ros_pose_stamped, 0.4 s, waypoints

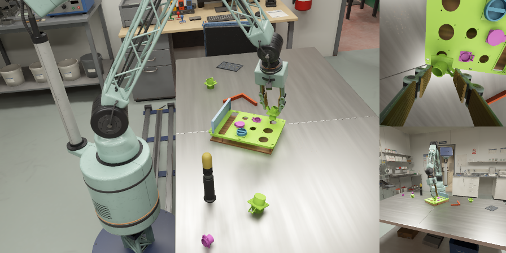R 579 -453 891, 33 4 -94, -11 99 1, 56. Base. Camera -683 -901 1708, 66 49 -57, 54 -84 -9
pose: {position: {x: 0.5792, y: -0.4528, z: 0.8915}, orientation: {x: -0.054, y: 0.985, z: 0.013, w: 0.166}}
gripper: {position: 0.0558}
base: {forward: 0.0000, left: 0.0000, turn_left: 0.000}

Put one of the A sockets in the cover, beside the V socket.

pose: {position: {x: 0.5790, y: -0.4535, z: 0.8771}, orientation: {x: -0.054, y: 0.985, z: 0.007, w: 0.164}}
gripper: {position: 0.0480}
base: {forward: 0.0001, left: 0.0000, turn_left: 0.000}
